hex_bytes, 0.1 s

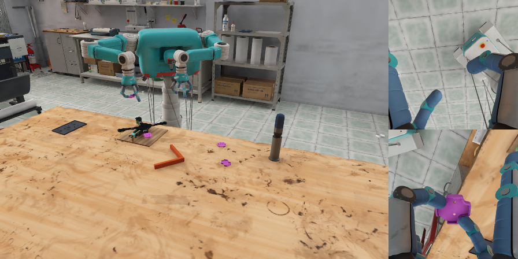R -357 513 1467, 0 100 0, -71 0 -71, 24, tips 0 -20 111, 82 0 120, 0 17 111, -85 0 118. L -73 521 1556, 0 100 0, -97 0 -24, 47, tips 0 30 111, 96 0 108, 0 -30 111, -95 0 110. Base. Camera 635, 0 44 90, 100 0 0

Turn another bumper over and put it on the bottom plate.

7C781C7FD8067F7813ED08008008008008008008008008008008008007FB8328007FF801826A0580080080080080080080080080080080080094F81675E
